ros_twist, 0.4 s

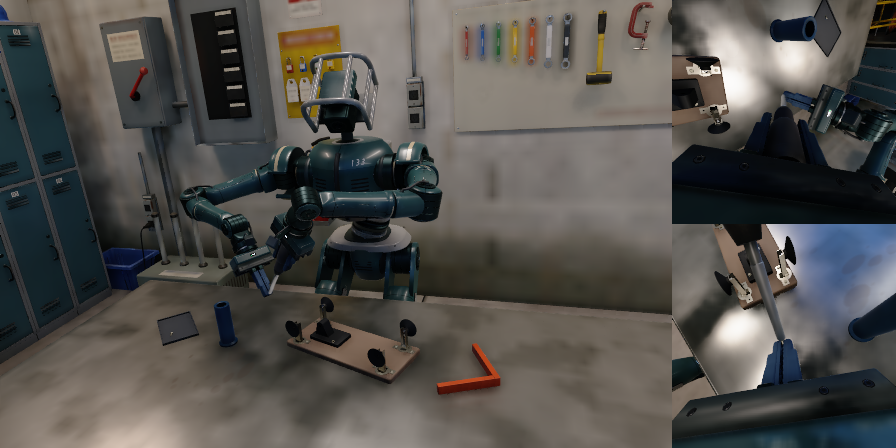R 441 -125 85, 30 52 -80, 87 -49 0, 2. L 495 -31 209, -27 -54 -80, -35 -72 60, 35. Base. Camera 1493 541 677, -87 -36 -32, -35 93 -10

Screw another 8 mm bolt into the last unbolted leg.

right_twist: {linear: {x: 0.000, y: 0.000, z: 0.000}, angular: {x: 0.00, y: 0.00, z: 0.00}}
right_gripper: {position: 0.000}
left_twist: {linear: {x: -0.005, y: -0.003, z: 0.003}, angular: {x: -0.34, y: -0.65, z: -0.98}}
left_gripper: {position: 0.000}
cmd_vel: {linear: {x: 0.000, y: 0.000}, angular: {z: 0.000}}
